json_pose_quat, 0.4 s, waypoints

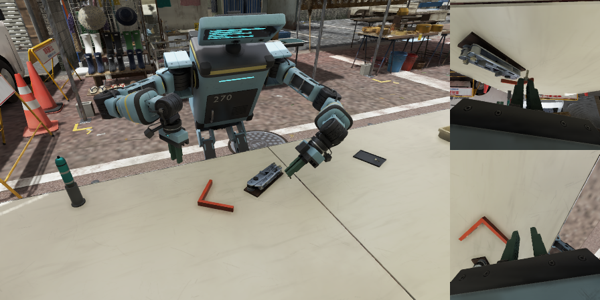R 446 -347 893, 0 -1 -100, -87 -49 1, 24. L 622 31 850, -5 -74 -68, 97 -19 14, 8. Base. Camera 1265 -419 1413, -81 26 -52, 32 95 -3
{"right": {"position": [0.446, -0.347, 0.893], "rotation": [0.004, 0.865, -0.502, 0.000], "gripper": 0.024}, "left": {"position": [0.622, 0.031, 0.850], "rotation": [0.302, 0.723, 0.561, -0.267], "gripper": 0.008}, "base": [0.000, 0.000, 0.000]}

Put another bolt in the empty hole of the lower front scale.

{"right": {"position": [0.447, -0.347, 0.893], "rotation": [0.004, 0.865, -0.503, 0.000]}, "left": {"position": [0.630, -0.029, 0.848], "rotation": [0.302, 0.669, 0.596, -0.324], "gripper": 0.000}}
